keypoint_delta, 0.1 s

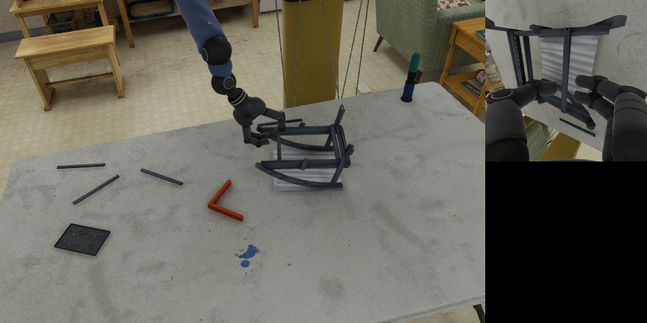R 41 885 1113, 55 83 -2, -83 55 4, 26, tips 0 -25 158, 15 24 160, -15 24 160. Base. Camera 1038, -5 66 75, 100 7 0

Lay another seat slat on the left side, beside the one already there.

R524489499468526502461513501i500500500m500500500 B500500500
